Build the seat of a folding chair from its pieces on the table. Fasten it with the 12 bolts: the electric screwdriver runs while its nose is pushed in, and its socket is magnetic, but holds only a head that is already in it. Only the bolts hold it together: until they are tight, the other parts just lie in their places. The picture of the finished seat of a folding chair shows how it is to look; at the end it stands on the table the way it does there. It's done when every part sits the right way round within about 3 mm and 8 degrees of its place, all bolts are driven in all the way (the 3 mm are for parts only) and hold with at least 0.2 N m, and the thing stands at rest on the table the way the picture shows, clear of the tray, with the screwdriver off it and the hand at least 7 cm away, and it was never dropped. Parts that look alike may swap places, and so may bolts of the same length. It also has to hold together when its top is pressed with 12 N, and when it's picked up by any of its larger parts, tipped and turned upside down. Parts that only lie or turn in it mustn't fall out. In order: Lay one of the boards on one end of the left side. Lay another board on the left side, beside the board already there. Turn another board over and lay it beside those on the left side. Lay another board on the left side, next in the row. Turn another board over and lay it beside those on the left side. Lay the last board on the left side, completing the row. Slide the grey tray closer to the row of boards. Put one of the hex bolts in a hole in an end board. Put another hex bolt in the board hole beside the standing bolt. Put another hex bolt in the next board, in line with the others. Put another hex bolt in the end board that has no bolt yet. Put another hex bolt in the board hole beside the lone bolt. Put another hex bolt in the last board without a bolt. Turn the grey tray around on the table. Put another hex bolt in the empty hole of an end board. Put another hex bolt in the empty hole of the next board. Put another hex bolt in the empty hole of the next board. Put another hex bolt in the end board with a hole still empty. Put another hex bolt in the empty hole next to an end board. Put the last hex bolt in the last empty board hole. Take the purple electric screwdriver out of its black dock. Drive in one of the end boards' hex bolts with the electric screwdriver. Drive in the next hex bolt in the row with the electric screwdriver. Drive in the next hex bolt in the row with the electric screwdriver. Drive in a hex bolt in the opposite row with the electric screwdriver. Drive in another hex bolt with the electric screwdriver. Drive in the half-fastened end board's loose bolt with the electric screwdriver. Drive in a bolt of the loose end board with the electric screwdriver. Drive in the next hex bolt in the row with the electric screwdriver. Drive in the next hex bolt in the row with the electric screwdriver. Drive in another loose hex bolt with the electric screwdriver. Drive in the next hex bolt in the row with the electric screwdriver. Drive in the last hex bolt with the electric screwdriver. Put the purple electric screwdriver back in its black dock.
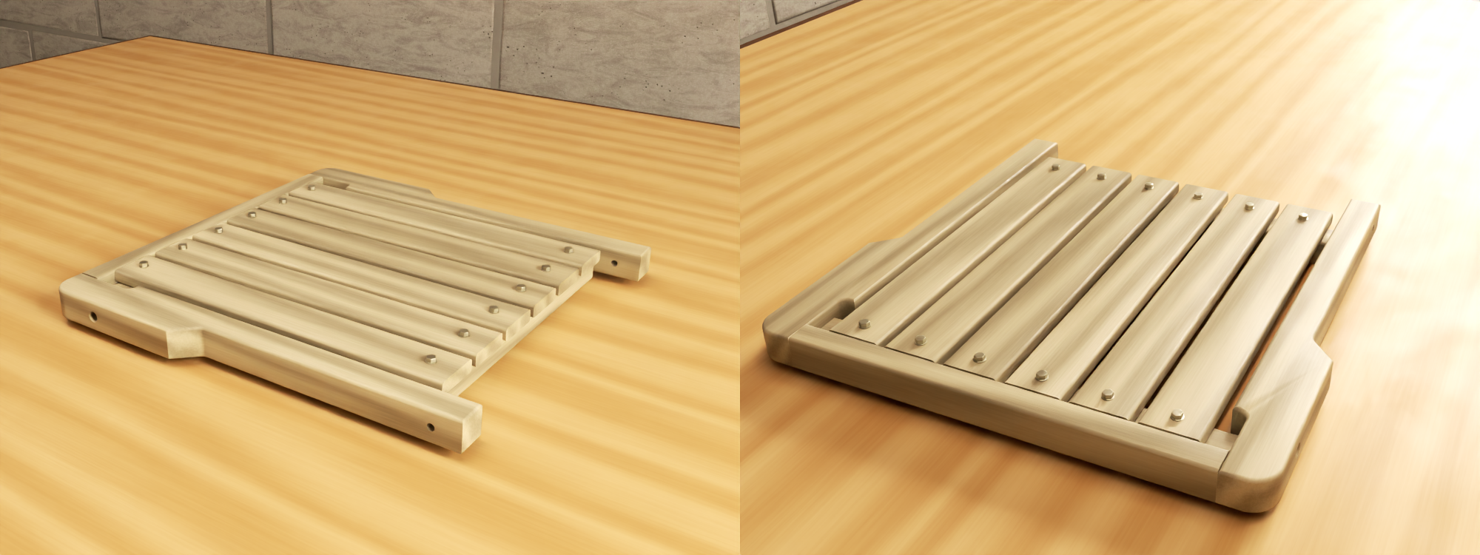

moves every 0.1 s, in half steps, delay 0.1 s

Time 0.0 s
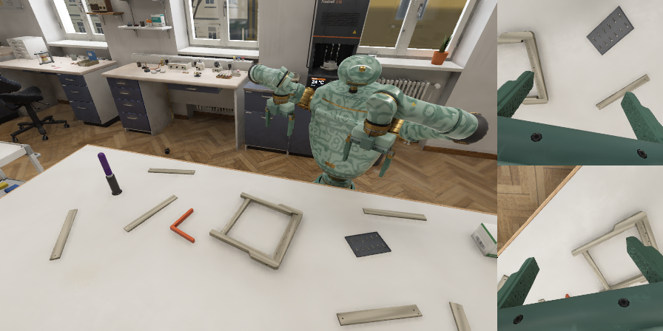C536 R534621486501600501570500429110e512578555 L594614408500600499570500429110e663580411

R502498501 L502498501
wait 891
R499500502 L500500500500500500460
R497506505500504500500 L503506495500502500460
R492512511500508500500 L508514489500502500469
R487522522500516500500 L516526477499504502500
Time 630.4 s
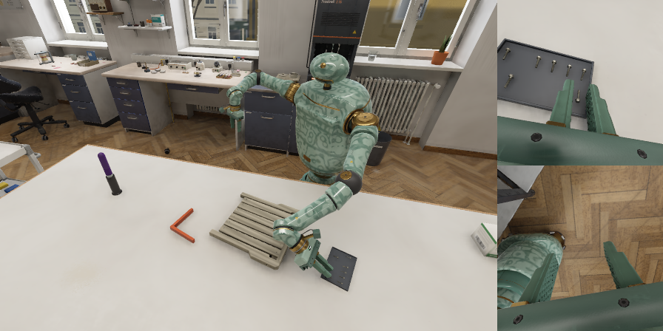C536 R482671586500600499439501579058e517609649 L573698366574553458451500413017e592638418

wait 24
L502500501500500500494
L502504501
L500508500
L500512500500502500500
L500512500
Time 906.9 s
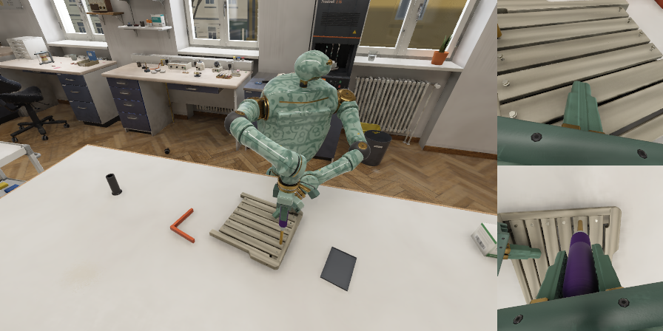C536 R532658396501600500468500405030e490598454 L529696430429556457448500585000e630647485

R501510498
hold
hold
hold
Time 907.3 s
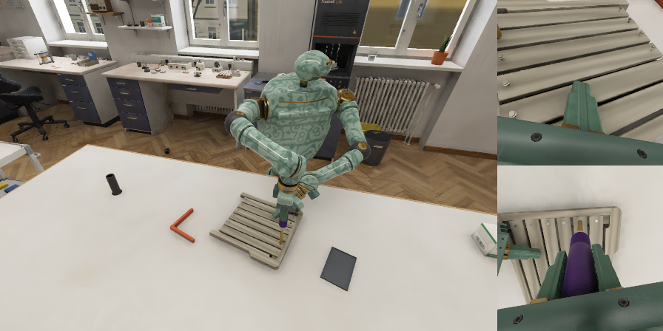C536 R533658396501600500468500405030e490598454 L529696430429556457448500585000e630647485

L500512500
hold
hold
hold
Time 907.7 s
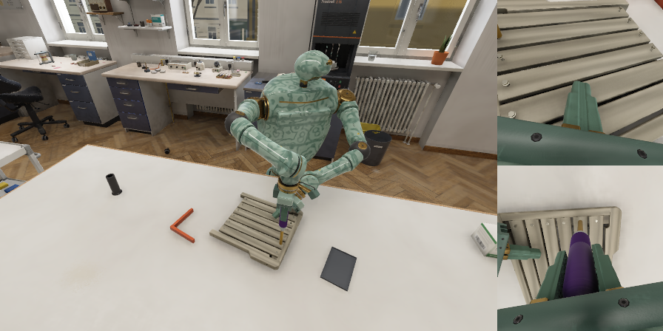C536 R533658396501600500468500405030e490598454 L529696430429556457448500585000e630647485

hold
hold
hold
hold
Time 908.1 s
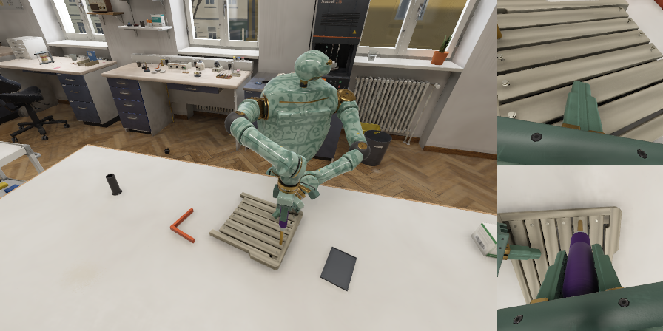C536 R533658396501600500468500405030e490598454 L528696430429556457448500585000e630647485

hold
hold
hold
R498510499
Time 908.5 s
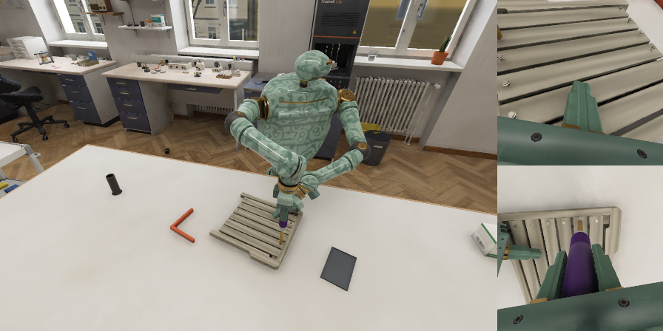C536 R533658396501600500468500405030e490598454 L528696430429556457448500585000e630647485

hold
R500510500
R500510500
hold
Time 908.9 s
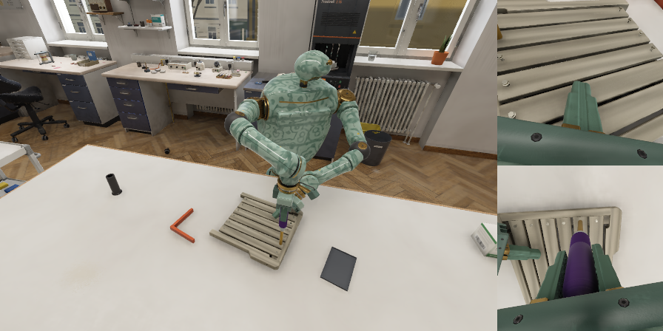C536 R533659396501600499468500405030e490598454 L528696430429556457448500585000e630647485

R498510499
R500512497
hold
R500510500
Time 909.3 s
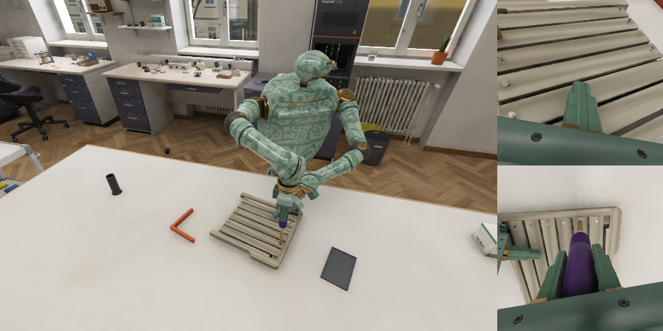C536 R532659395501600500468500405030e490598454 L528696430429556457448500585000e630647485

R500510500
hold
hold
R500512500
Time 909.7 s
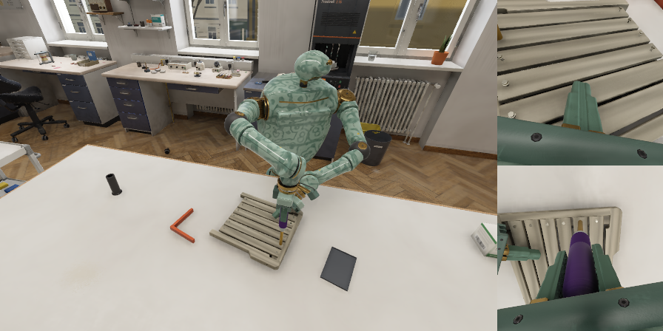C536 R532659396501600500468500405030e490598454 L528696430429556457448500585000e630647485

hold
hold
hold
hold
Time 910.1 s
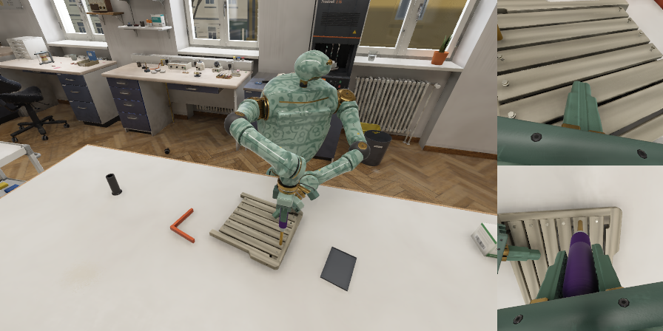C536 R532659396501600499468500405030e490599454 L528696430429556457448500585000e630647485

R500512497
hold
hold
hold
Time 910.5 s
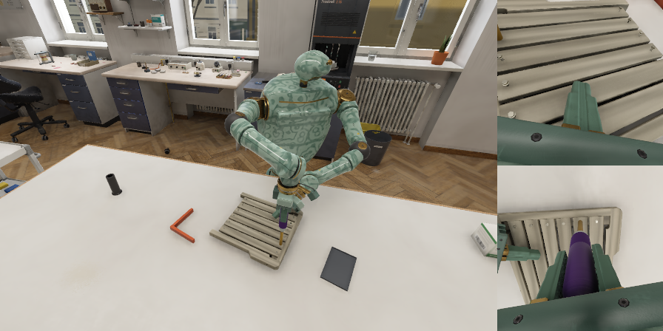C536 R533660396501600500469500405030e490599454 L528696430429556457448500585000e630647485

hold
hold
hold
hold
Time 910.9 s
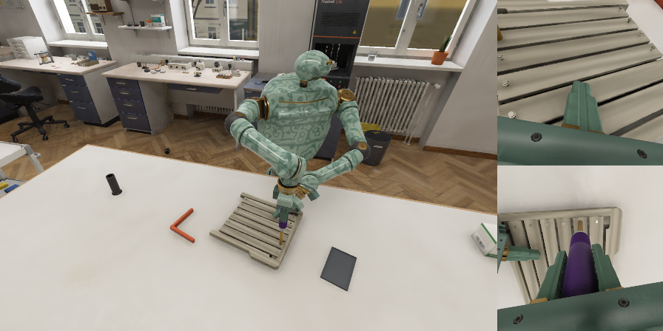C536 R533660396501600500468500405030e490599454 L528696430429556457448500585000e630647485

hold
hold
hold
R500512500
hold
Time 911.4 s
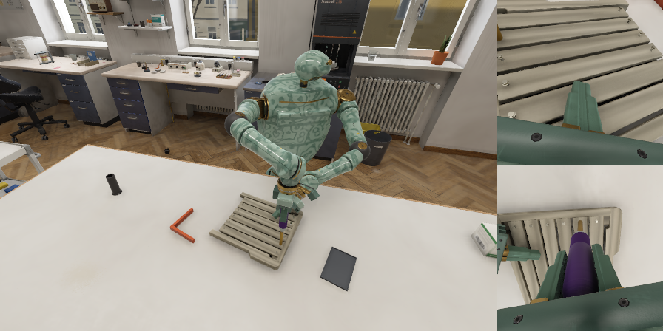C536 R533660396501600500468500405030e490599454 L528696430429556457448500585000e630647485

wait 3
R498510499
R498504499
R500494500
R500482500
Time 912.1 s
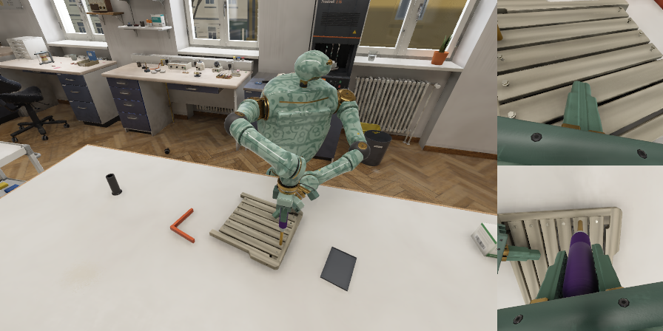C536 R532659396501600500468500405030e490598454 L528696430429556457448500585000e630647485

R503474502
R506466509 L502510501
R510474517
R511486522 L502510501
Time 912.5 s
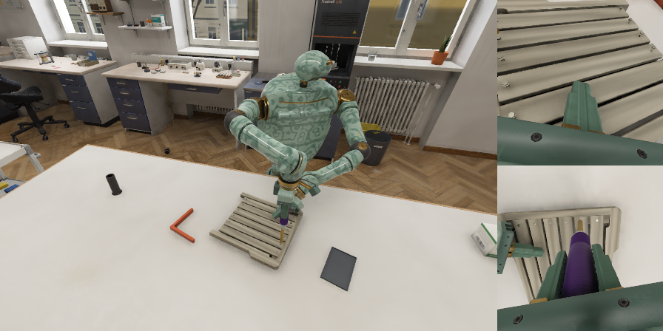C536 R533654397502600500468500405030e489595455 L528696430429556457448500585000e630647485

R512494525
R509496518
R505496511
R502498504
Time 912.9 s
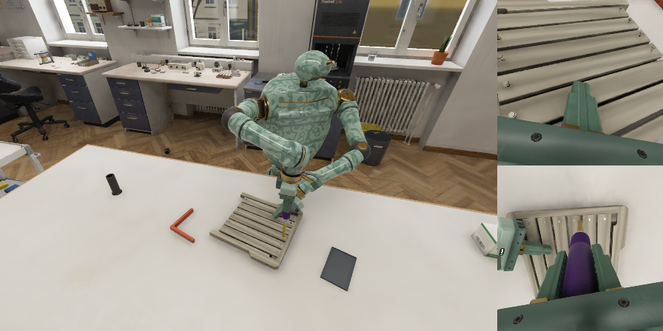C536 R536653401502600500468500405030e487594456 L529696429429556457448500585000e630647485

hold
hold
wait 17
R502502504
R505506511
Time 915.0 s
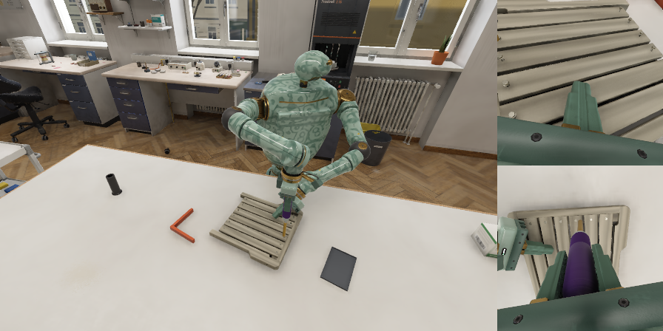C536 R536653401502600500468500405030e487594456 L529696429429556457448500585000e630647485

R508510513
R506510512
R504512508
R502512504
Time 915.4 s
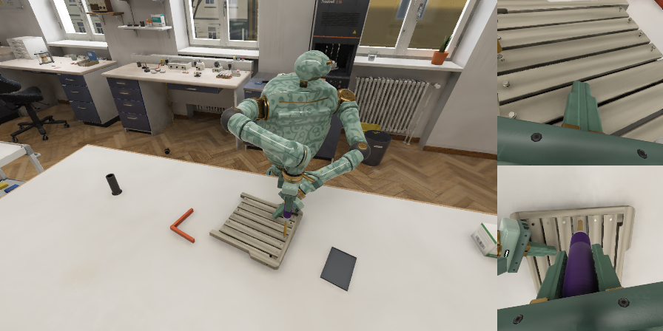C536 R537655404501600500468500405030e486595456 L529696429429556457448500585000e630647485

R502512501
R500512500
R500510500
R500512500
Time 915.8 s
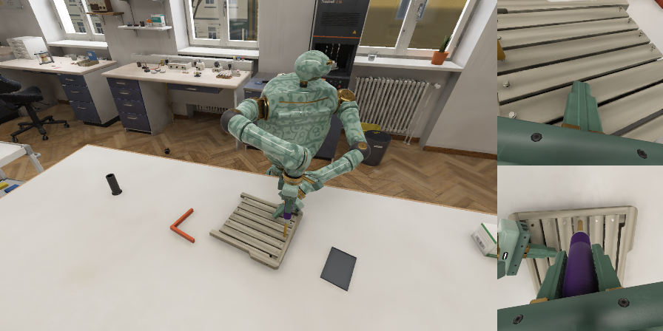C536 R537657404501600499468500405030e487596456 L529696430429556457448500585000e630647485

hold
hold
R500510500
hold
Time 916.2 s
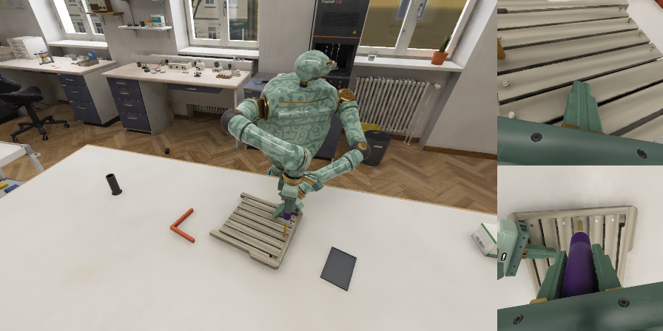C536 R537658404500600499468500405030e487596456 L529696430429556457448500585000e630647485

hold
hold
R500510500
hold
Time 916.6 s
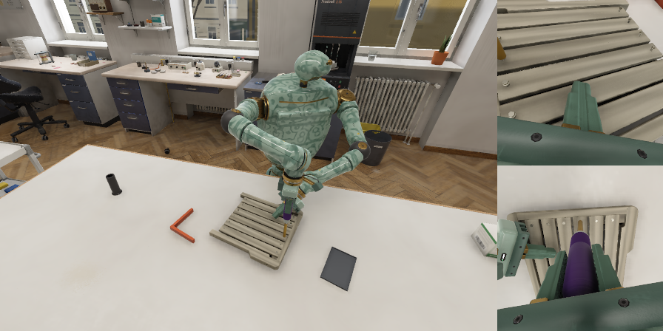C536 R537658404501600499468500405030e487596456 L529696430429556457448500585000e630647485

R500510500
R502510501
hold
R500510500
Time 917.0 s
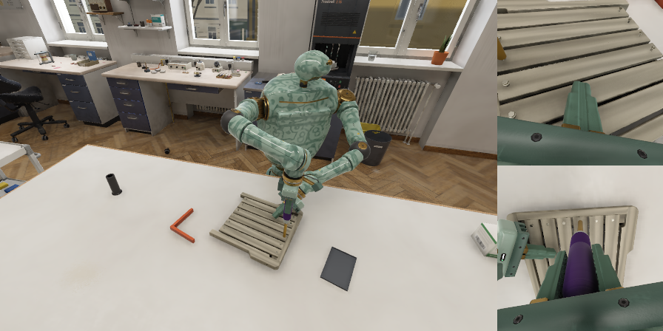C536 R537658404500600499468499405030e487597456 L529696430429556457448500585000e630647485

hold
hold
hold
Re497516498
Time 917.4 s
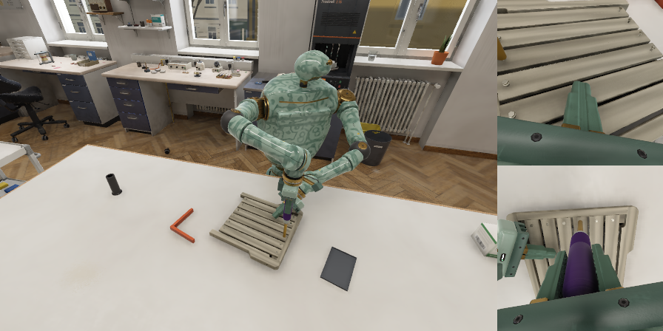C536 R537658404501600499468499405030e487597456 L529696430429556457448500585000e630647485

hold
hold
hold
L501512498
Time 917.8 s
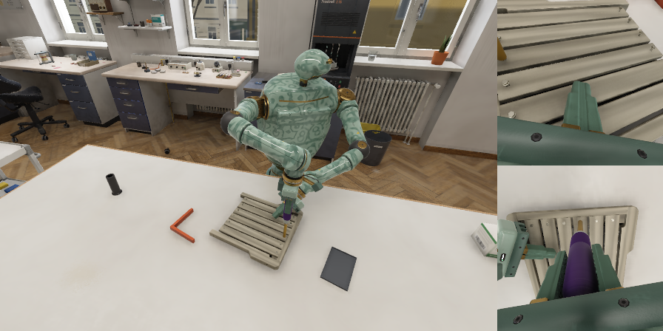C536 R537659404501600499468499405030e486598456 L528696430429556457448500585000e629646485

Le500508497
L502510501
hold
hold
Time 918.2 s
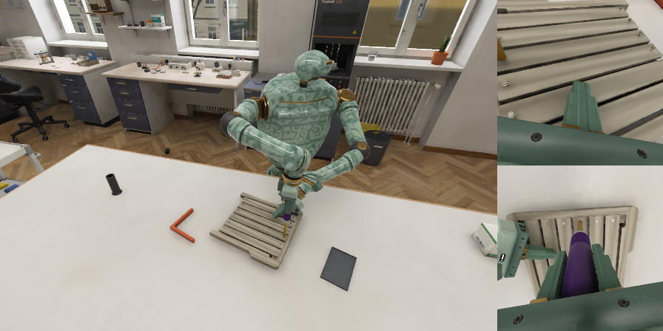C536 R537659404501600499468500405030e486598455 L529696430429556457448500585000e630647485

hold
hold
R500510500
L501512498
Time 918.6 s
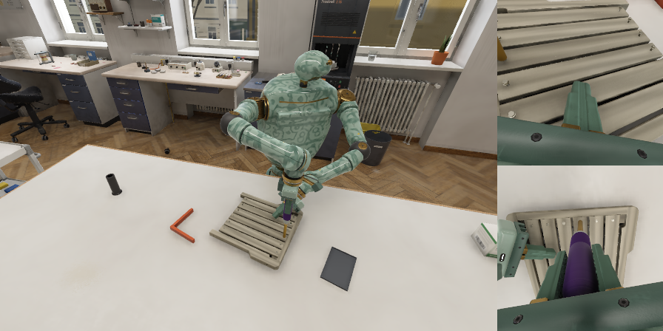C536 R537659404501600499468500405030e486599455 L529696430429556457448500585000e630647485

R502510501
hold
R501512498
hold
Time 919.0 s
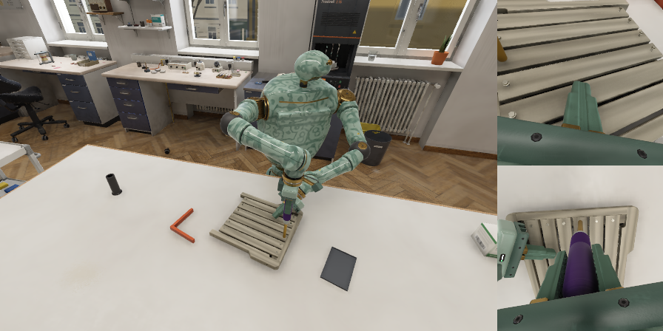C536 R537659404501600499468499405030e486599455 L529696430429556457448500585000e630647485

R500510500
hold
R500510500
hold
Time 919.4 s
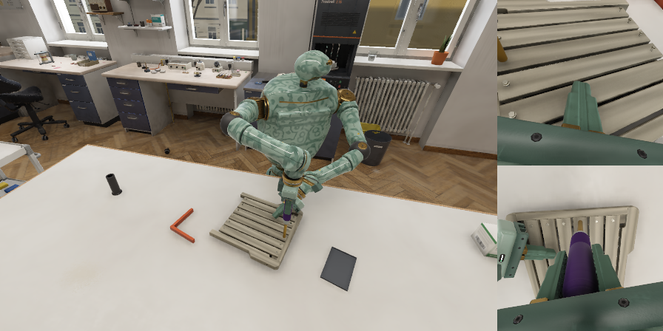C536 R537659404501600499468499405030e486599455 L529696430429556457448500585000e630647485

R500512500
hold
hold
hold
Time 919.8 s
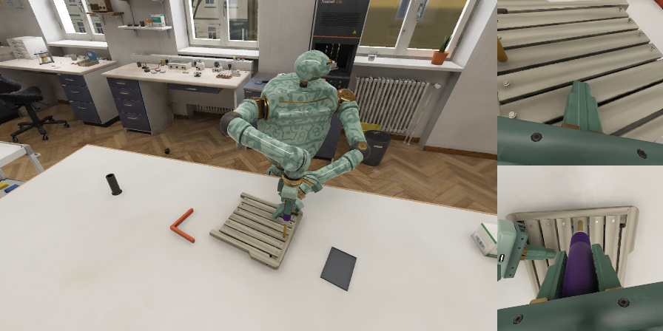C536 R537659404501600499468499405030e486599455 L529696430429556457448500585000e630647485

hold
R500512500
hold
hold
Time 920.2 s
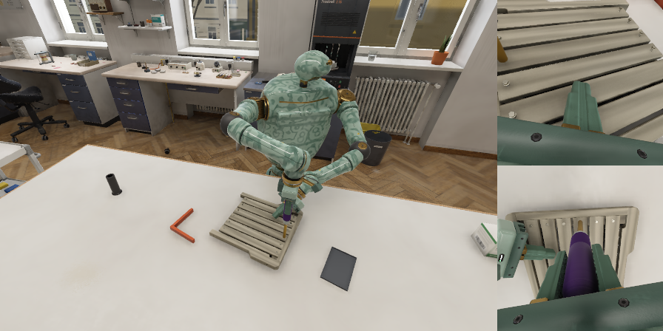C536 R537660404501600499469499405030e486599455 L529696430429556457448500585000e630647485

hold
hold
hold
hold
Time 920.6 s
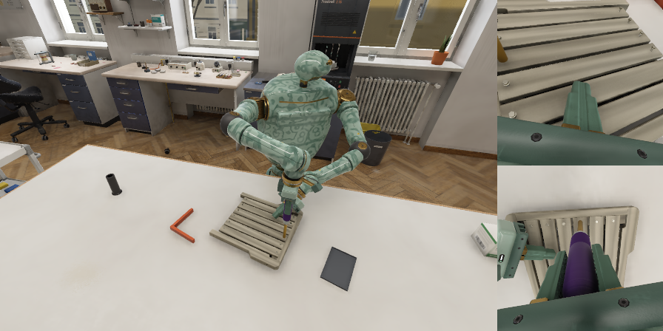C536 R537660404501600499468499405030e486599455 L529696430429556457448500585000e630647485

hold
hold
hold
hold
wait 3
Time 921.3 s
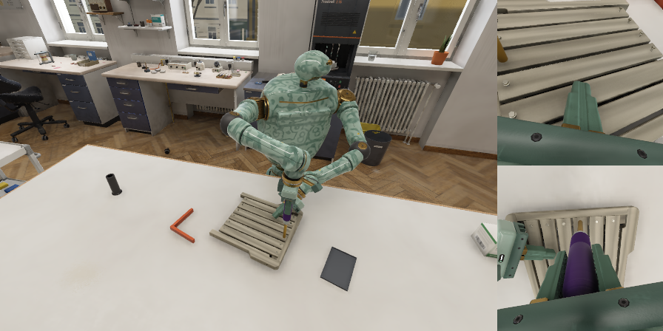C536 R537660404501600499468499405030e486599455 L529696430429556457448500585000e630647485

hold
hold
hold
R502508501
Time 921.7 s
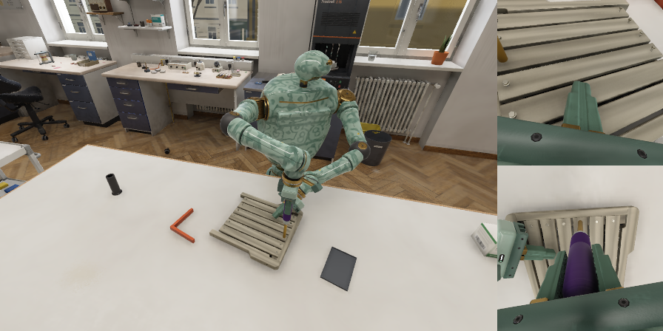C536 R537660404501600499468499405030e486599455 L529696430429556457448500585000e630647485

R502502501
R500490500
R500474500
R492462501 L502510501
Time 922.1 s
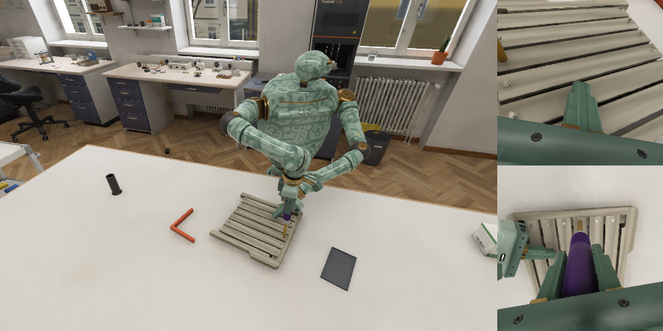C536 R537658404501600499468500405030e486598456 L529696429429556457448500585000e630647485

R476458510
R455470520
R431486532
R415494541
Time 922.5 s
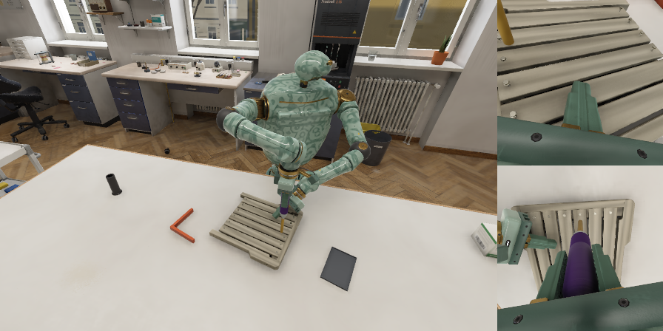C536 R531651407502600499468500405030e476594460 L529696429429556457448500585000e630647485

R411498543
R410498545
R406500547
R402502549
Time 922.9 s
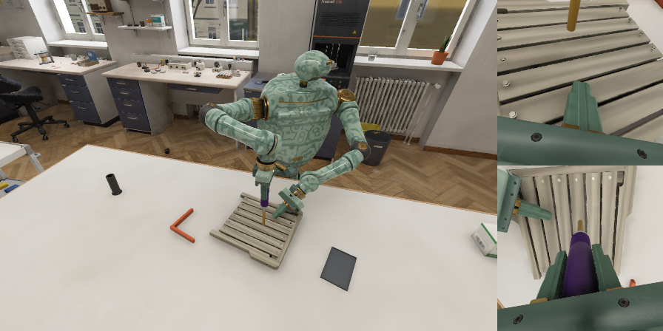C536 R511651416502600499468500405030e458596471 L529696429429556457448500585000e630647485

R401500548
R408500545
R420504537
R440510527
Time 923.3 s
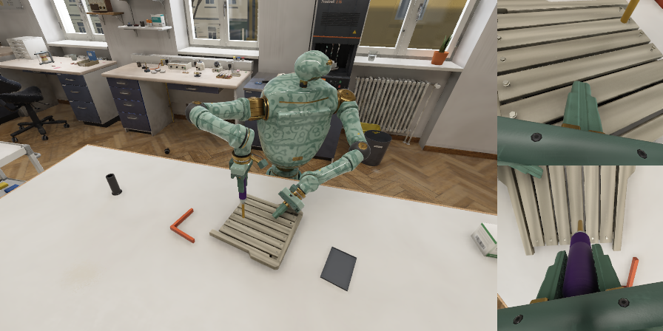C536 R491651426502600499468500405030e445600485 L529696430429556457448500585000e630647485

R464510516
R484504506
R496500502
hold
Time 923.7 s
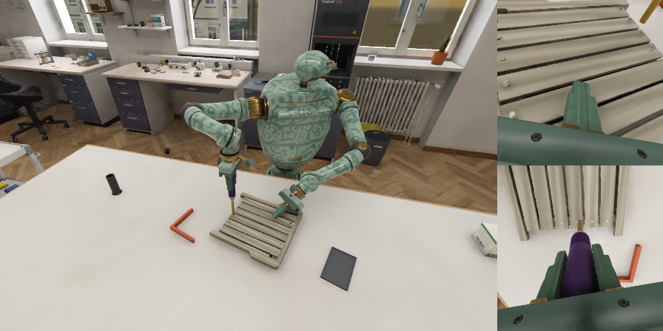C536 R485653429502600500468500405030e442602488 L529696430429556457448500585000e630647485

R500500500
hold
hold
hold
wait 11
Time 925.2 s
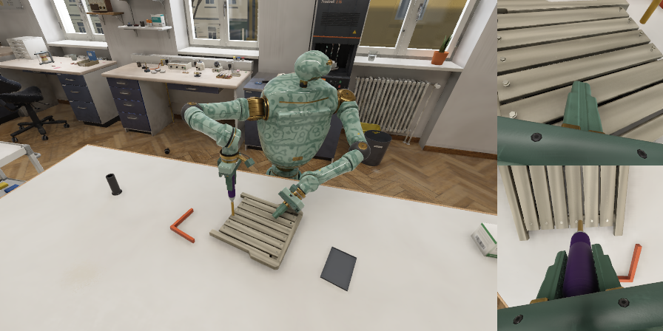C536 R484653429502600500468500405030e442602488 L529696429429556457448500585000e630647485

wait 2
R501500506
R502506511
R504510512
R502510511
